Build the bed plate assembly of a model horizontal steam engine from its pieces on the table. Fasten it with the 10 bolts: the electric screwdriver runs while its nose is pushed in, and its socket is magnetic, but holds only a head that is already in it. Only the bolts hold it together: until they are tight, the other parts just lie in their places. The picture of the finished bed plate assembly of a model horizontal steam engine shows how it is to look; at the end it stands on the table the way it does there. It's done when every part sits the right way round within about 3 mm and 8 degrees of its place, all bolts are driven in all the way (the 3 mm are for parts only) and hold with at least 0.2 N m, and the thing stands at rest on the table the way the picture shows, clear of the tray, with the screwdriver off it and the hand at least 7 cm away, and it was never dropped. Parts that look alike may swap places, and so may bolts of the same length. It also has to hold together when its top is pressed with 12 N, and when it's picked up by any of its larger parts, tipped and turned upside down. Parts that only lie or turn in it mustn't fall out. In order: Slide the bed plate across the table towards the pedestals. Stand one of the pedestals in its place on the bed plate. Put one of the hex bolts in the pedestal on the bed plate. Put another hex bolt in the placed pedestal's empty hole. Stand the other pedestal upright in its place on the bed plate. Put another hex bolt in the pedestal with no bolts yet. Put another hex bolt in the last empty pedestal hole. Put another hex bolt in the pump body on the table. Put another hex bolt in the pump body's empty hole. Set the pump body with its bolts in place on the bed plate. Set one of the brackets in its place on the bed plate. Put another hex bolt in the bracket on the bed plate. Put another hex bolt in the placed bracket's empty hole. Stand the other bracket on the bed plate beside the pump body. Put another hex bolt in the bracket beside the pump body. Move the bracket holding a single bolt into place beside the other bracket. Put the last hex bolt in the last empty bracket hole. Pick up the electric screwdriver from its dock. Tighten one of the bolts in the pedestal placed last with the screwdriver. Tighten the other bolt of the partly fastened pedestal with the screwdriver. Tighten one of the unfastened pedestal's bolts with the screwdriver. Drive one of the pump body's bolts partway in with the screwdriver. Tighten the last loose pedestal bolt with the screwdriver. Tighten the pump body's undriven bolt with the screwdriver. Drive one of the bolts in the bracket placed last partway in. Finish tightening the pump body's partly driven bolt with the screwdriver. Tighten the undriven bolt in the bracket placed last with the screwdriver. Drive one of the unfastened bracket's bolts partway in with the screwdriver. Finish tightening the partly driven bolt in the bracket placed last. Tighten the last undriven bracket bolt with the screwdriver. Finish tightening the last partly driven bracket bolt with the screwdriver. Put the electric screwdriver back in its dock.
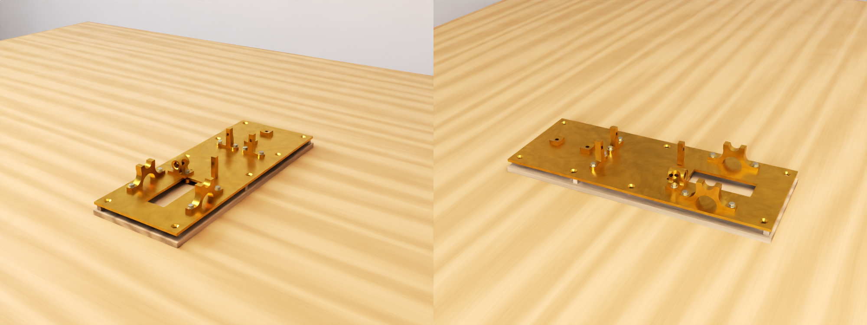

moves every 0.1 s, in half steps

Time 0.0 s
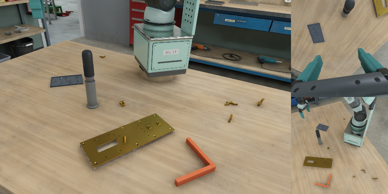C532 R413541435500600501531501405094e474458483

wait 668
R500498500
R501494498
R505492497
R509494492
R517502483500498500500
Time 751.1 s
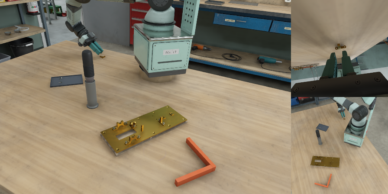C532 R436620561571562466544500590017e426529528

R502506501
R506516502
R506522502
R502518501
R499512502
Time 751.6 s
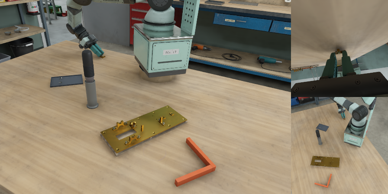C532 R437623561571561466544500590017e426532529

R500508500
R500506500
hold
hold
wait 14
R500500500500502500483
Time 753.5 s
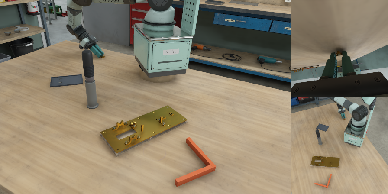C532 R437624561571562466544500590017e426533530

hold
R500500500500500500500
hold
hold
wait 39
R500498500
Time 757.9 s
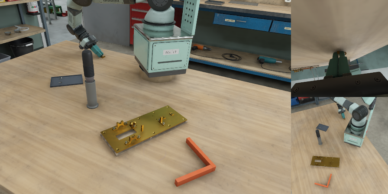C532 R437624561571561465544500590005e426533530

R499492502
R499484502
R498472499
R501462496
R503450497
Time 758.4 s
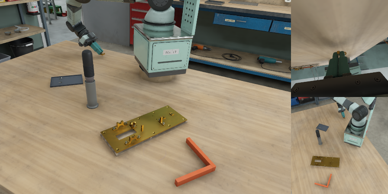C532 R437619561571562465544500590005e426528528

R502444494500496500500
R499438486502492504500
R493434474503488505500
R486428460505482509500
R482428446506474515500
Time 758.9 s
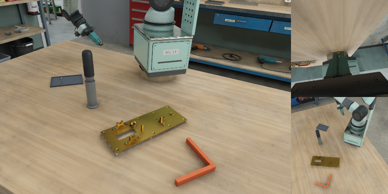C532 R436604557570565471538500593005e427511517

R478428430505466519500
R475434417505462522500
R478438411504460524500
R485446409501460524500
R488454399499458526500
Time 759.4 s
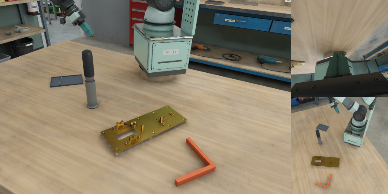C532 R430585534559580498502501600005e441486491

R493466396497458526500
R495478400495458525500
R499484398494458526500
R506492396492460525500
R513498394489458522500
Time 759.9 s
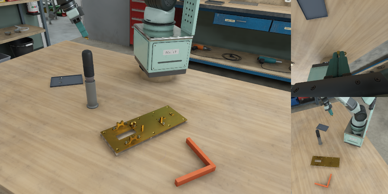C532 R430579506536592513463501593005e464469474

R517498395486458523500
R521496400485460521500
R527498395485458521500
R533500392483458520500
R536502397480458517500
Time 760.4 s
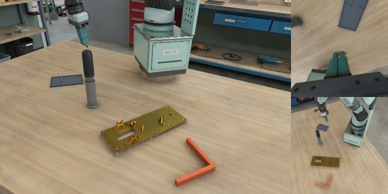C532 R436579478512599510430501571005e483459471

R539502400479458516500
R544500401478460513500
R548500402477460512500
R554504404475458511500
R560504407475456508500
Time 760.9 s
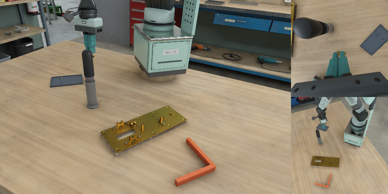C532 R449579451499600491408502538005e492454475

R560500412474458507500
R566498412473458504500
R575498414473458501500
R580502416473460501500
R581508419473458498500
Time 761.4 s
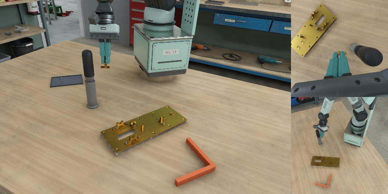C532 R466579430502595470400503503005e488453480

R576514428475460495500
R573520438477464494500
R573524444477466494500
R573532447476466491500e354612516
R576542446476464491500e380628491
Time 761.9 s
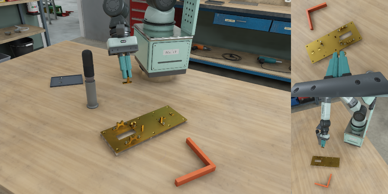C532 R488586411521586453406503465005e457470484

R572554451479468491500
R559558463483474489500
R540560476489482491500
R524564486494490495500
R514564493497494497500
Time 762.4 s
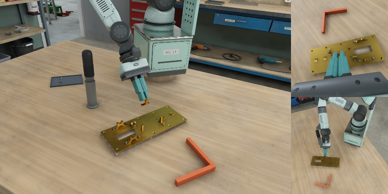C532 R502601402537577449417504445005e439501477

R507560498
R502554501
R497548500
R497540500
R497534500
